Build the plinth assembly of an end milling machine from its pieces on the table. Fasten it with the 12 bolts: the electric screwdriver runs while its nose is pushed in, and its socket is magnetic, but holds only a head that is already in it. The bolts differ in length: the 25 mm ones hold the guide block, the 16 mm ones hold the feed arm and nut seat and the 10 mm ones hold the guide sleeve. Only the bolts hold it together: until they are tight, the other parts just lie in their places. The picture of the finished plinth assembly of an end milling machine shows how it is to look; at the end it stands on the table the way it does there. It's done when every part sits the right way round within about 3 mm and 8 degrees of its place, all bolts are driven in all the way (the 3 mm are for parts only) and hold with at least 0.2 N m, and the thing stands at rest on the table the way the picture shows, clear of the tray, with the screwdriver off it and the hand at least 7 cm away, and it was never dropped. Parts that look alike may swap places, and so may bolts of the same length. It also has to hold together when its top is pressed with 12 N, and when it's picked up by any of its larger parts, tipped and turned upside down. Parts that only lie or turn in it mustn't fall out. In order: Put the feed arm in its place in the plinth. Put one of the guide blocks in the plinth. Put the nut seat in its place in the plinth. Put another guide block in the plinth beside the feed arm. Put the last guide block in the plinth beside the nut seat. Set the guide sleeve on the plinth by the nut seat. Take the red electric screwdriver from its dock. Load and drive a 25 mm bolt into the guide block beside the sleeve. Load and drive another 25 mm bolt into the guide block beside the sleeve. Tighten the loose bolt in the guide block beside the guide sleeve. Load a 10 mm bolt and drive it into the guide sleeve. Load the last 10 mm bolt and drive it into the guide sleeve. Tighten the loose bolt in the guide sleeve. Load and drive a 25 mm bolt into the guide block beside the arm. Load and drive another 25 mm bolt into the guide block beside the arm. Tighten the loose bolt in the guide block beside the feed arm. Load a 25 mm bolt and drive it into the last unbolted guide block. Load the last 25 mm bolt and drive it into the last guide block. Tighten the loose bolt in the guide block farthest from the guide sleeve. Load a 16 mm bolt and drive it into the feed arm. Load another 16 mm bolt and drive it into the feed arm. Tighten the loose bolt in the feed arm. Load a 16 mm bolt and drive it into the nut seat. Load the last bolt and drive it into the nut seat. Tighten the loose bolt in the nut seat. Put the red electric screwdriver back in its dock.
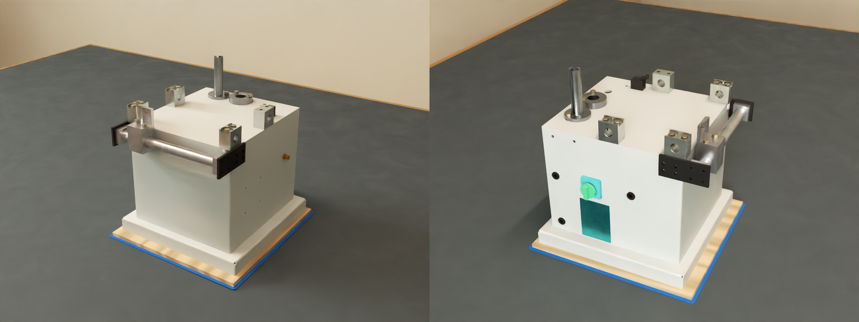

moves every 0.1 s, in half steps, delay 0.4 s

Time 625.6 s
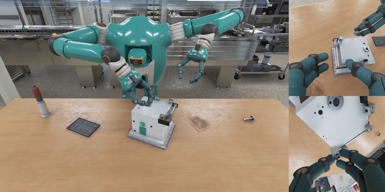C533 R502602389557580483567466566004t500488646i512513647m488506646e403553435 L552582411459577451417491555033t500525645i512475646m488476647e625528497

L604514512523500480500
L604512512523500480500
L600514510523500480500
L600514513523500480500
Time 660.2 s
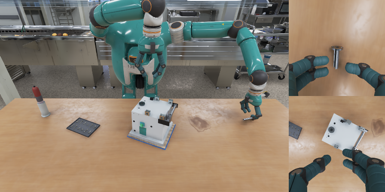C533 R505568393498599510600501509023t500480646i512519647m488520647e453524438 L646644425518598502512500401028t500523629i512478631m488478631e625543482

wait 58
L501506502
L501514502t500498500i500502500m500502500e497502492
L504524502t500498499i500502499m500502499
L504530502501502502500t500497499i500503499m500503499
L505532504t500497499i500503499m500503499
L506524501t500497499m500503499
L503516501i500502499
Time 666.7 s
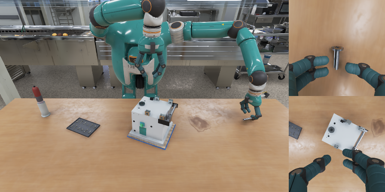C533 R505568393498599510600501509023t500480646i512519647m488520647e453524438 L647646425518598502512500401028t500523629i512479631m488478631e625543482

L500510500t500501501i500499501m500499501
Li500499501m500499501
hold
Lt500497500i500503500m500503500
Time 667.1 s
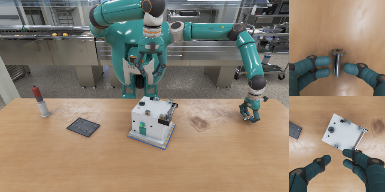C533 R505568393498599510600501509023t500480646i512519647m488520647e453524438 L648652425517598503512501401020t500519628i512482630m488482630e624547479

Lt500495500i500505500m500505500
Lt500495500
Lt500496500i500505500m500505500
Lt500497500i500505500m500505500
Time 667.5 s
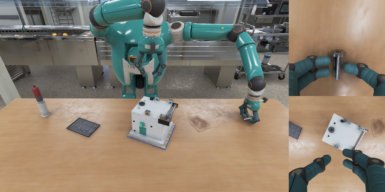C533 R505568393498599510600501509023t500480646i512519647m488520647e453524438 L648653425517598503511501401021t500520629i512482630m488482630e624547479

Lt500497500i500505500m500505500
Lt500497500i500505500m500505500
Lt500501500i500501500m500501500
Lt500499499i500501499m500501499
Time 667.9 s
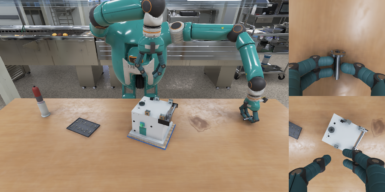C533 R505568393498599510600501509023t500480646i512519647m488520647e453524438 L648653425517598503511501401010t500514629i512488630m488488630e624547479

Lt500498498i500502498m500503498
Lt500497498
Lt500496498i500504498m500504498
hold
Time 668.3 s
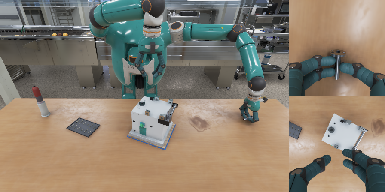C533 R505568393498599510600501509023t500480646i512519647m488520647e453524438 L648653425517598503511501401007t500514629i512489631m488490631e624547479

hold
hold
Lt500497499
hold
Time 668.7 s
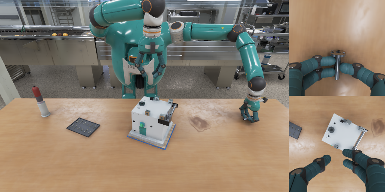C533 R505568393498599510600501509023t500480646i512519647m488520647e453524438 L648653425517598503511501401007t500513629i512490631m488490631e624547479

hold
hold
hold
hold
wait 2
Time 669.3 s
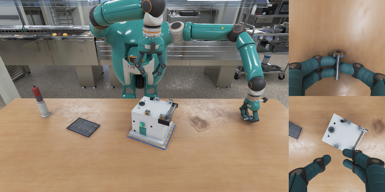C533 R505568393498599510600501509023t500480646i512519647m488520647e453524438 L648653425517598503511501401007t500514629i512490631m488490631e624547479

hold
hold
hold
hold
hold
hold
hold
hold
hold
hold
hold
Lm500504497
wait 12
Lt500497499
hold
hold
hold
hold
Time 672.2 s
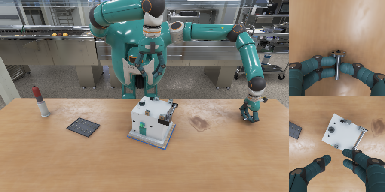C533 R505568393498599510600501509023t500480646i512519647m488520647e453524438 L648653425517598503511501401007t500514629i512490631m488490631e624547479

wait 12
R501500502
R506502508499496498500 L502492499
R514504517497492499500t500499500i500501500 L502482499498500501500
R525508534494484499500 L493466500497498507500
R536512550493476497500 L481454501494496516500
R541514557491472497500 L460446498488492532500
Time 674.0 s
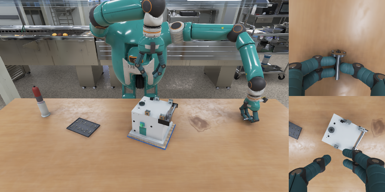C533 R505568394498599510599501510023t500480646i512519647m488520647e452523438 L648652425517598503511501401007t500514629i512490631m488490631e624547479

R542516556491472497500 L436448497482486548500
R538518549493476497500 L422448495477484559500
R529522536496482498500 L415448492476482562500
R516522520497490499500 L410446491476480562500
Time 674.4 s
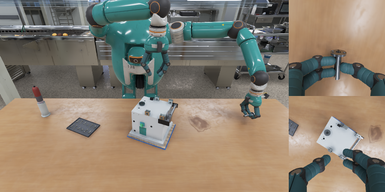C533 R511570402498600505597501523024t500479646i512520647m488520647e450522438 L645645425509600499514498401007t500514629i512490631m488490631e625543483

R507518507 L408446492478478561500
R501510502500498500500 L410448491481478558500
L411454490482478556500
L410456491482478553500
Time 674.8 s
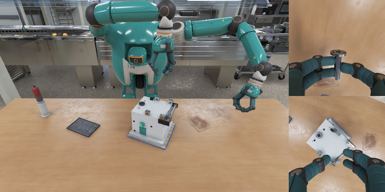C533 R519575411499600500592501539024t500479646i512520647m488520647e449522438 L624632423464591479531491405006t500514629i512490631m488490630e628537495

L406456493485476549500
L406460493487478545500
L406464493487480542500
L403464492486480541500t500497499m500504498
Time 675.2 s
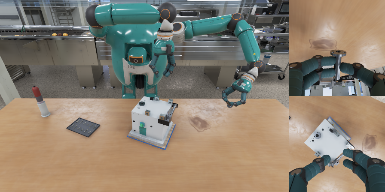C533 R519576411499600499592501540024t500479646i512520647m488520647e449523438 L604621421437566460549494413006t500513629i512490631m488490630e628535501

L401462492487480538500
L401464492486482533500
L401464492486482529500
L400466490486484526500t500496498e498518468
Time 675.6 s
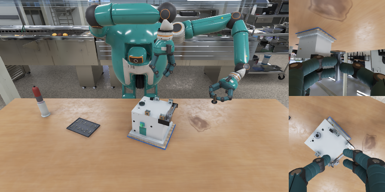C533 R519576411499600500592501540024t500479646i512520647m488520647e449523438 L583612419428540444563504422005t500513629i512492630m488490630e628534503

L400468490486486522500
L391466489483488518500
L397466490483488511500m500505498
L400476490484490506500
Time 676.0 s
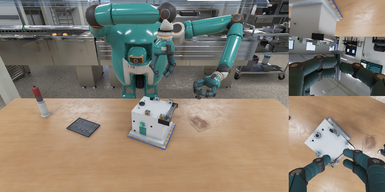C533 R519576411499600499592501540024t500479646i512520647m488520647e449523437 L562604417429519432570511430005t500513630i512492630m488490630e629537499

L401478489483494504500
L403478488483498499500
L407478490483500497500e464540421
L426484494487500494500i500501500
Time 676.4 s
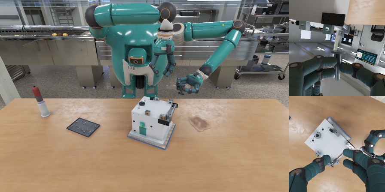C533 R519576412499600499592501540024t500479646i512520647m488520647e449524437 L539597414434503425575510435005t500513630i512492630m488490631e627546486

L451490495492500496500
L474496498496500498500
hold
hold
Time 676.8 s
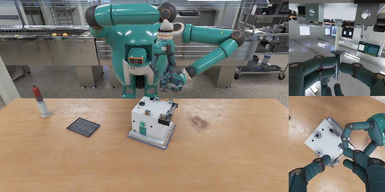C533 R519576411499600499592501540024t500479646i512520647m488520647e449524437 L522593412434496425575503434005t500513630i512492630m488491631e622554473

hold
hold
hold
hold
hold
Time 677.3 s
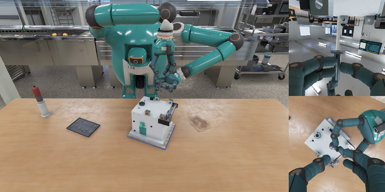C533 R519576411499600500592501540024t500479646i512520647m488520647e449523437 L517592412435495425576500434005t500513630i512492630m488491631e618556468

hold
hold
hold
Lm500505497
hold
hold
hold
hold
hold
Li500500501
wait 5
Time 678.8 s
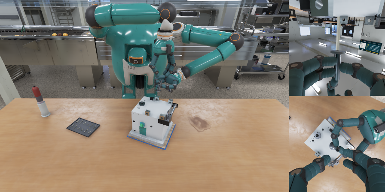C533 R519576411499600500592501540024t500479646i512520647m488520647e449523437 L517592412435495425576500434005t500513630i512492631m488491631e618556468

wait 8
Lt500496497
hold
hold
hold
hold
hold
